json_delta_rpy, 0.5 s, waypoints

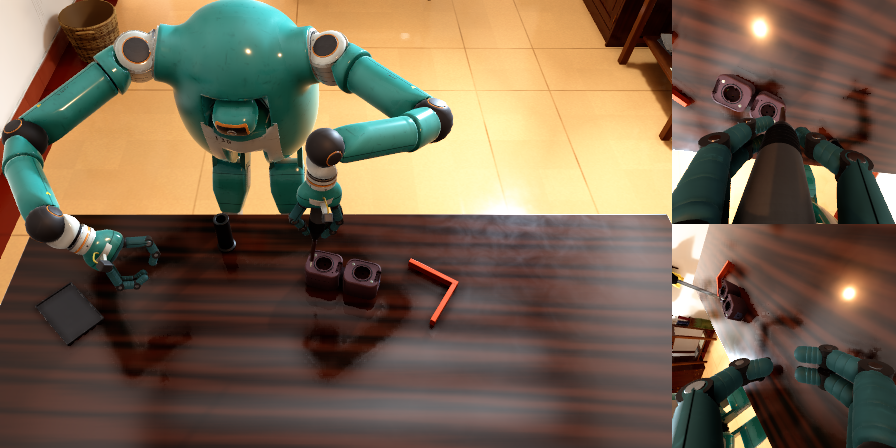R 551 -149 910, -4 70 -71, 57 -57 -59, 20, tips 0 -19 130, 12 18 131, -12 18 131. L 493 208 991, 2 -10 -100, 19 -98 10, 23, tips 0 19 145, 12 -19 147, -12 -23 147. Base. Camera 1255 255 1935, -64 0 -77, -1 100 1

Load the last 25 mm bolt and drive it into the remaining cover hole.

{"right": {"position": {"x": -0.2, "y": -0.2, "z": -0.1}, "thumb": {"thumb_x": 0.0, "thumb_y": -0.2, "thumb_z": 0.4}, "index": {"index_x": 0.0, "index_y": -0.3, "index_z": -0.3}, "middle": {"middle_x": 0.0, "middle_y": -0.3, "middle_z": -0.3}}, "left": {"position": {"x": -4.8, "y": 34.9, "z": -18.6}, "rotation": {"roll": 6.2, "pitch": -0.4, "yaw": -0.6}, "grip": 0.06, "thumb": {"thumb_x": 0.0, "thumb_y": -17.8, "thumb_z": -8.0}, "index": {"index_x": 0.0, "index_y": 15.0, "index_z": -5.9}, "middle": {"middle_x": 0.0, "middle_y": 17.0, "middle_z": -6.0}}, "base": {"forward": 0.0, "left": 0.1, "turn_left": 0.0}}
